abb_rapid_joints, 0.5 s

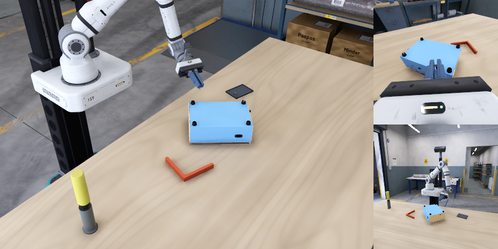R joints -61 45 122 -92 67 -16, 460 302 162, 87 -34 -36, -36 -93 3, 6. Torso joints 532. Base. Camera 1318 -759 978, -53 60 -60, 75 66 0
MoveAbsJ [-61.3,45.3,121.8,-91.6,67.3,-15.8], vmax, fine, tool0;
g_MoveTo 6.2;
Set_torso [532.1];
Set_base [0.0,0.0,0.0];

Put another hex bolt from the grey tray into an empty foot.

MoveAbsJ [-59.9,54.4,122.3,-92.5,79.6,-0.1], vmax, fine, tool0;
g_MoveTo 0.2;
Set_base [0.2,0.0,0.0];
